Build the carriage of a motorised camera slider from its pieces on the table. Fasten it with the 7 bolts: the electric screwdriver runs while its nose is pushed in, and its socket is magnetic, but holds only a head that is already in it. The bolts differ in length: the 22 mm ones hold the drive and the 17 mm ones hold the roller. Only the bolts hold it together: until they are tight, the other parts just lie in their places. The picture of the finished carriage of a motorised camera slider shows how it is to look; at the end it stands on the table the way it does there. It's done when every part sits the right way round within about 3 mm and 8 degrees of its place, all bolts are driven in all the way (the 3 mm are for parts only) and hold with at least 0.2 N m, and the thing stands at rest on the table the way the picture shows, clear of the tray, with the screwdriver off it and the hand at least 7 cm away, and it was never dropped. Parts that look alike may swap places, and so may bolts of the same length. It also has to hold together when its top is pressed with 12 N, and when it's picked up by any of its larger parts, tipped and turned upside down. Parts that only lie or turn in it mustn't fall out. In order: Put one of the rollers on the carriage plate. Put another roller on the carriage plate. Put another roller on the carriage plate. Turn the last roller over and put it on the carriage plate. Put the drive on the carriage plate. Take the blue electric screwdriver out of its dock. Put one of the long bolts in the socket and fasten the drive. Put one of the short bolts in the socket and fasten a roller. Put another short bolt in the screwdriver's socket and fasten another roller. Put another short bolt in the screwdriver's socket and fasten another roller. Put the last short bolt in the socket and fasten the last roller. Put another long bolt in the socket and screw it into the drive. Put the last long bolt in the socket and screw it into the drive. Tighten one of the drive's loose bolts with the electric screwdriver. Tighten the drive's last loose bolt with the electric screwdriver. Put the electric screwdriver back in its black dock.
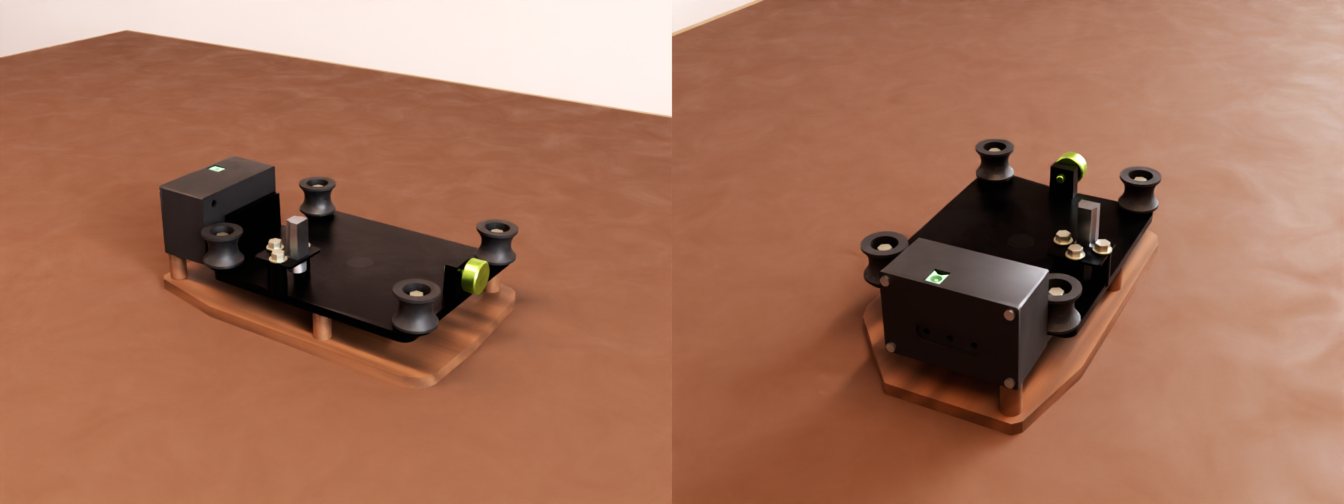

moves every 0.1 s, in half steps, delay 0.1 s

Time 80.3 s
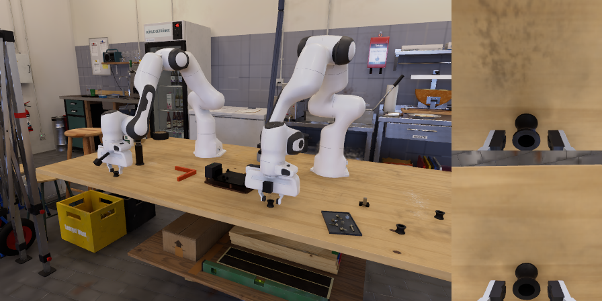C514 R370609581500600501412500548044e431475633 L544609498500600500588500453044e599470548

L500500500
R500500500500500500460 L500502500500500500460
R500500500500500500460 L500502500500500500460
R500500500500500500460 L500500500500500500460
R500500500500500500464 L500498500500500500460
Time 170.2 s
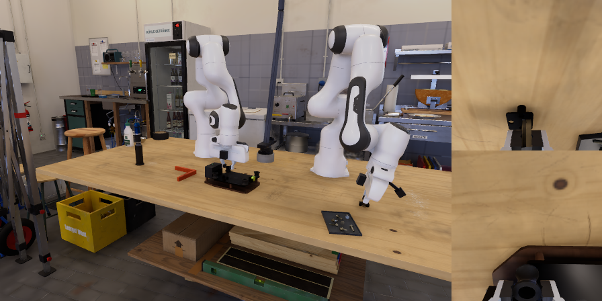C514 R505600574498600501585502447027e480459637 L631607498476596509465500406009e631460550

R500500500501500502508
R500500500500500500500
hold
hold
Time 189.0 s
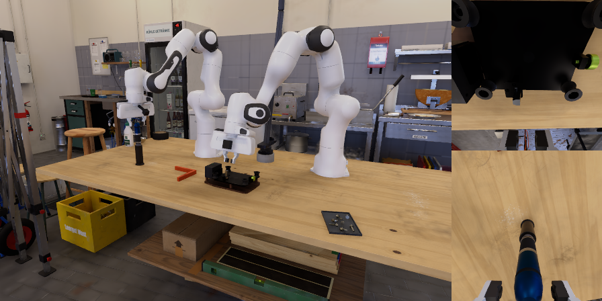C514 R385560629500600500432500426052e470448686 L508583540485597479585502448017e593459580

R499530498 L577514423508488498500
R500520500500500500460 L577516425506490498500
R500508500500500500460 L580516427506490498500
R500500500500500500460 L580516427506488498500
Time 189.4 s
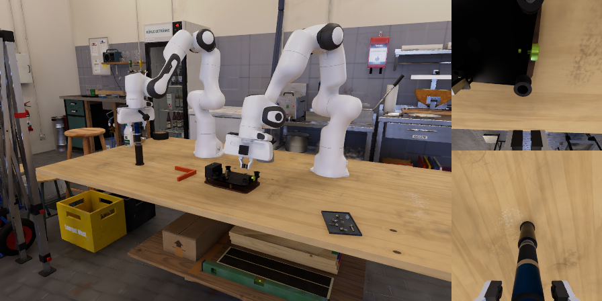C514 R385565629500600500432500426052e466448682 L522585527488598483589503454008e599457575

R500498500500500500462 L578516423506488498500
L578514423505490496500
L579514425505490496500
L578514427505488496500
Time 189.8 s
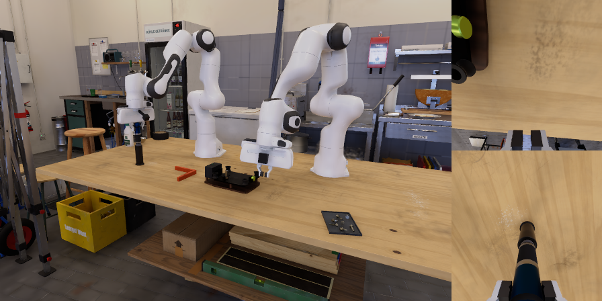C514 R385566629500600500432500427030e466448682 L541588509490599486592504461008e603457569

L577514425506488498500
L577514425506490498500
L582514426505490496500
L582514428505488496500
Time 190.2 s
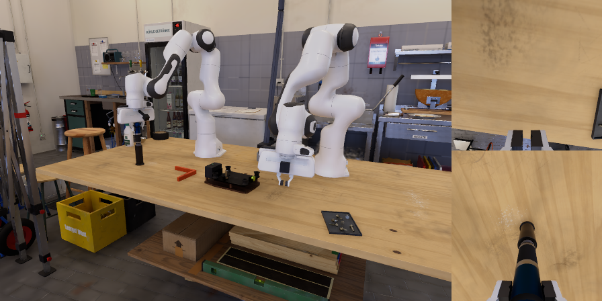C514 R385566629500600500432500427030e466448682 L557591494493599490595504468008e607458562

L582516426505488496500
L581516424505488496500
L579516425505490496500
L579514425505490496500
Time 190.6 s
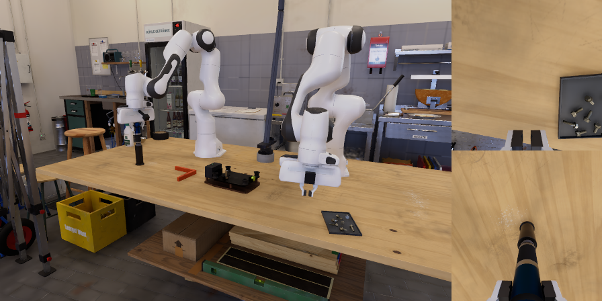C514 R385566629500600500432500427030e466448682 L575595478496600494597503476008e610461554

L577514423505490496500
L577514423505488496500
L579516425503488497500
L575520432503490497500
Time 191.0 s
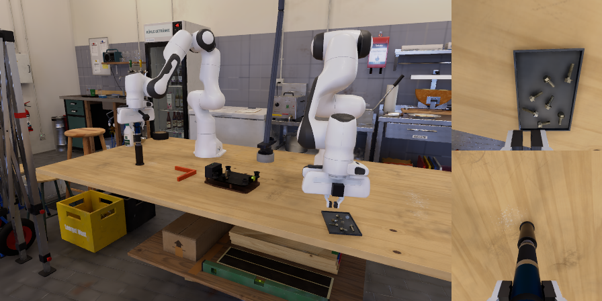C514 R385566629500600500432500427030e466448682 L591598463499600498599501484008e613466545

L561526447503492497500
L537530465
L518534484500498500500
L503526495
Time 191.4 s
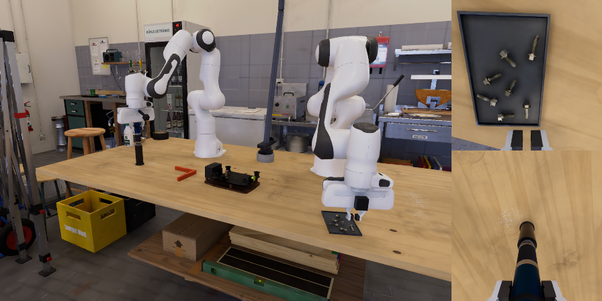C514 R385566629500600500432500427030e466448682 L602603453500600501599500488008e616473537

L497514499
hold
L501500502
R500500500
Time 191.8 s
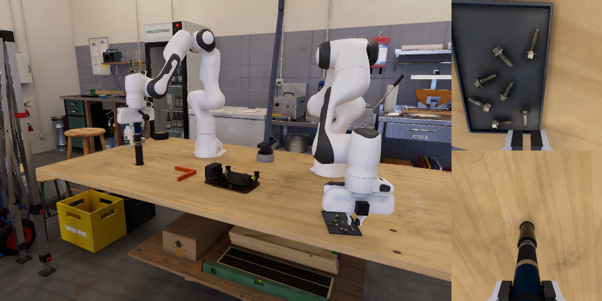C514 R385566629500600500432500427030e466448682 L602606452500600500599500489008e616475535

hold
hold
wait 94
L500504500
L498512501
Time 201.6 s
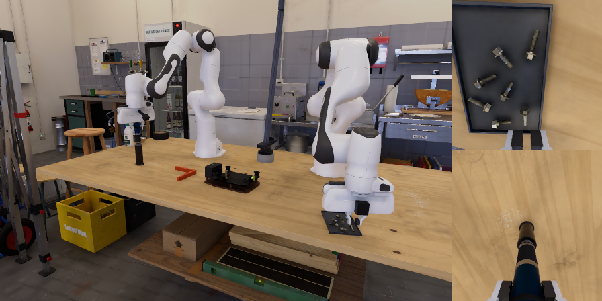C514 R385566629500600500432500427030e466448682 L602606453500600500599500489008e616475535

L498518501
L497520499
L499518498
L500514500
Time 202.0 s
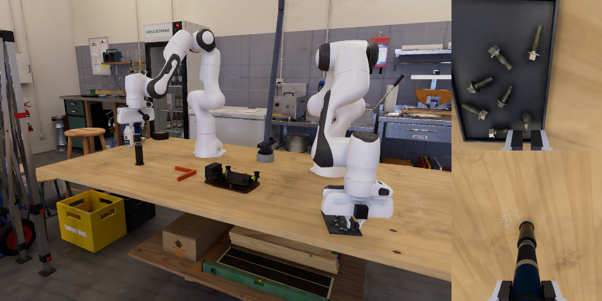C514 R385566629500600500432500427030e466448682 L602610452500600500599500489008e615477534

L500508500
L498504501
hold
L500502500
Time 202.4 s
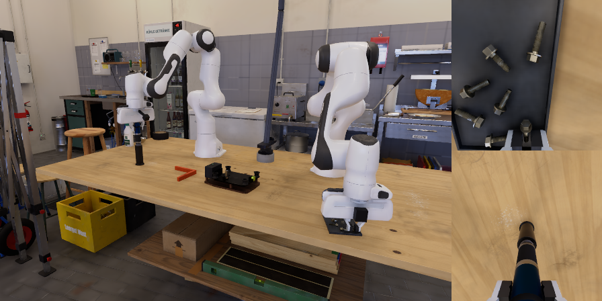C514 R385566629500600500432500427030e466448682 L602611453500600500599500489008e615478533

L500502500
L500502500
hold
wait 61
L500500500500500500492
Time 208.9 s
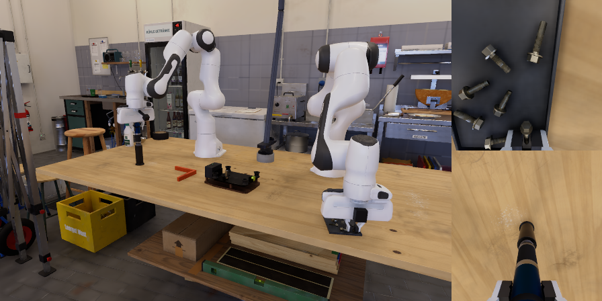C514 R385566629500600500432500427030e466448682 L602612453500600500599500489008e615478532

hold
hold
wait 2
R501486502 L500488500
R501468502 L497472499
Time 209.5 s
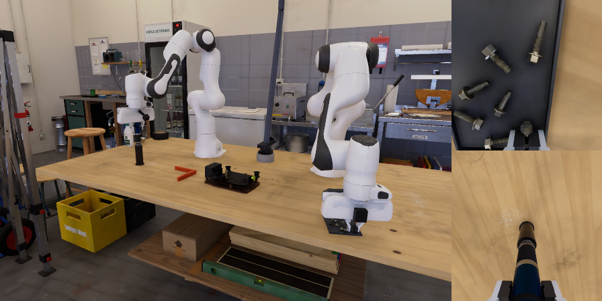C514 R385566629500600500432500427030e466448682 L602612453500600500599500489004e615478532

R498442501 L492450507502494506500
R497424499 L486434521506486513500
R497414499 L475434541514474525500
R499412498 L462448565523464535500
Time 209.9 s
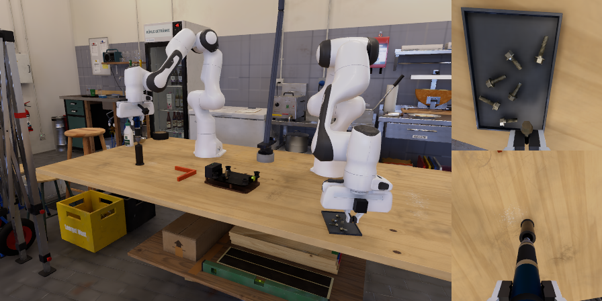C514 R385556629501600500432501426030e471448688 L600603454496600501600505493004e617472537

R499412498 L454464581530458541500
R501410497e532506521 L451466583534456542500
R515418489 L452466582540458542500
R535430477 L452464580542460541500
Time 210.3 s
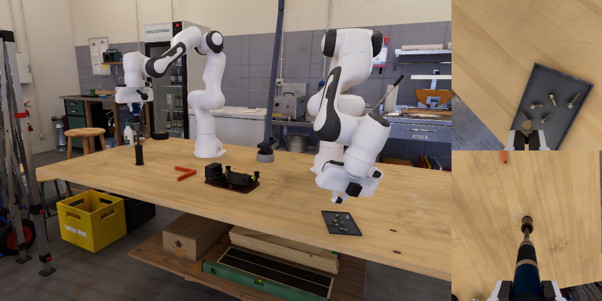C514 R385538629501600500432500427030e478449695 L592594469467593513592529525004e624464545

R559452460 L452464580546462538500
R576472449 L454462580549464537500
R587488443 L456460579551468536500
R590494440 L456460579553470536500
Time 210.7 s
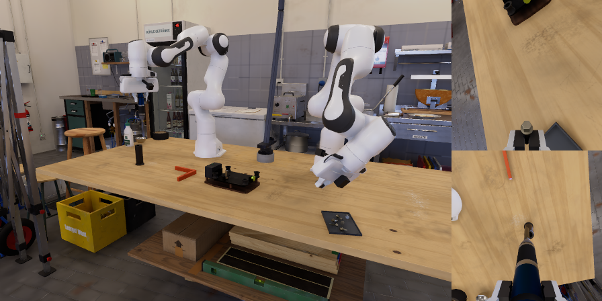C514 R396527622500600500432500427030e484451700 L582586486438574526571538560004e627460551

R590496440 L456460579557474534500
R588494441 L456458579559478534500
R589490443 L456458579561482533500
R589490445 L456462579563486533500
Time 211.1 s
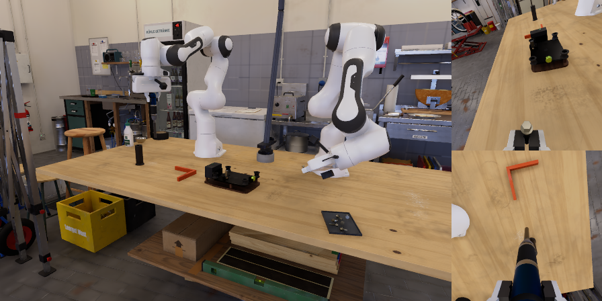C514 R415526610500600500432500427030e487453703 L572578503417545534548524584004e629458554

R591490444 L451474570548490527500
R593490441 L442488556530496516500
R590490440e503496489 L445498538513500508500
R588492441 L459504523505500503500
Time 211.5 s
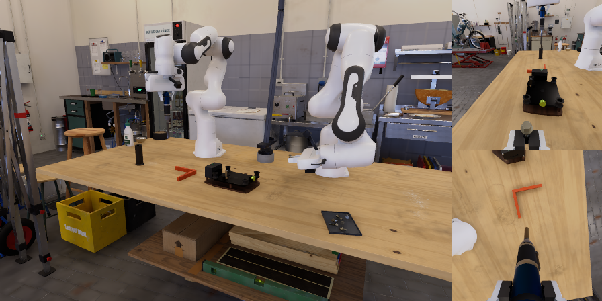C514 R434524598500600500432500427030e488453704 L561572517409517538539501592004e628459553

R586490441 L478504511
R586492441
R588490439
R588488439
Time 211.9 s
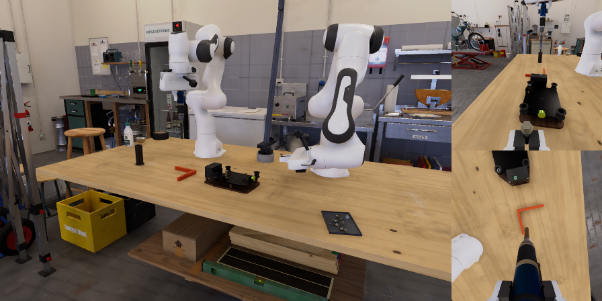C514 R450522588500600501432500427030e487452700 L556573520409515538539500592004e627459552

R588488441 L500500500
R588492441
R586494441
R583492443
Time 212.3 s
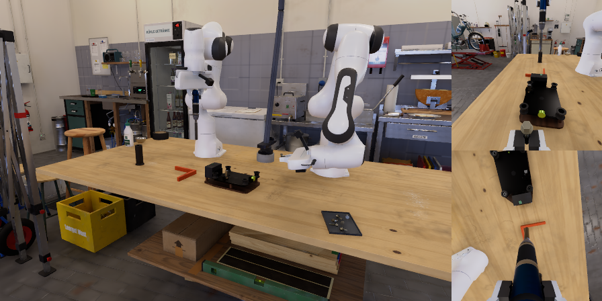C514 R468521576500600501432501427030e485450692 L556573520409515538539500592004e626459552

R584492442
R588492441
R590492440
R588492441
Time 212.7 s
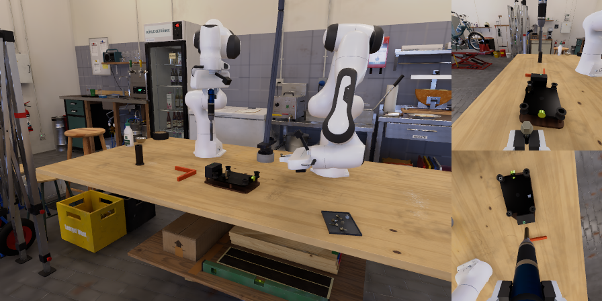C514 R489519563500600501432501427030e483448681 L556573520409515538539500592004e626459552

R588492441
R588490441
R590490440
R591492442
